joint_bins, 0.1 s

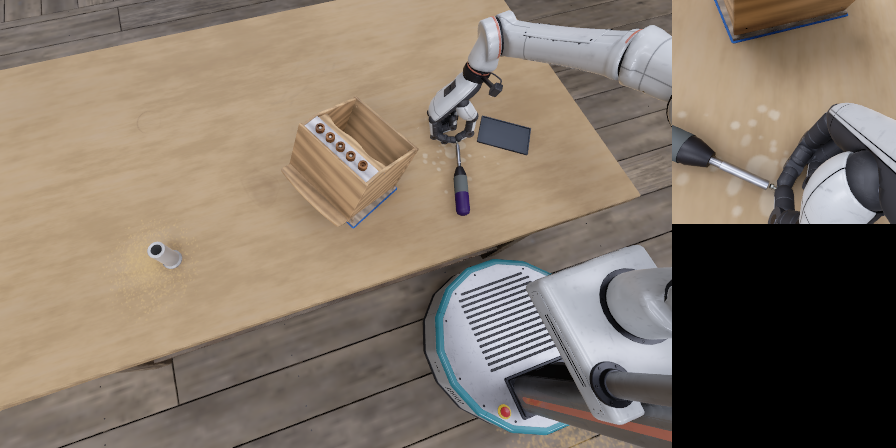R joints -13 45 76 -7 76 -75, 618 171 10, -41 -34 -84, 34 80 -49, 0, tips 24 57 155, 27 73 156, 10 63 96, -14 59 86, -31 57 77. Torso joints 415. Base. Camera 198 706 838, 32 -14 -94, -32 -95 3

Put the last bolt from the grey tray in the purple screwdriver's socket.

128 128 129 128 128 128 0 128 128 128 128 128 128 128 128 128 128 128 128 128 128 128 128 128 128 128
